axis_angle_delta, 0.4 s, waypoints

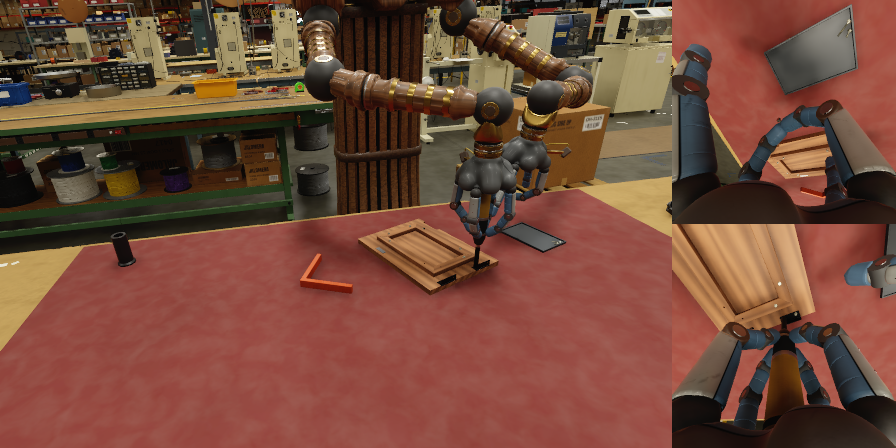R 789 12 126, 1 1 -100, 72 70 1, 24, tips 0 -21 177, 23 1 178, 0 22 177, -21 1 178. L 620 192 113, -13 -11 -99, 77 61 -17, 0, tips 0 8 162, 124 0 173, 0 -7 162, -124 0 173. Base. Camera 1594 -454 589, -89 13 -44, 17 98 -5

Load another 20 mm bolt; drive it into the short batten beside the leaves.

right position: -0.1 0.0 -0.6; rotation: -0.99 -0.14 0.05 0.2; gripper: 0.9; thumb: -0.1 2.7 -1.8; index: -3.3 0.0 -2.1; middle: -0.3 -3.6 -2.6; ring: 3.5 -0.3 -2.4
left position: -2.0 -2.0 0.5; rotation: -0.06 0.49 0.87 32.1; thumb: 0.0 -0.2 -0.2; index: 0.0 0.0 0.0; middle: 0.0 0.3 -0.2; ring: 0.0 0.0 0.0
base: 0.0 0.0 0.0
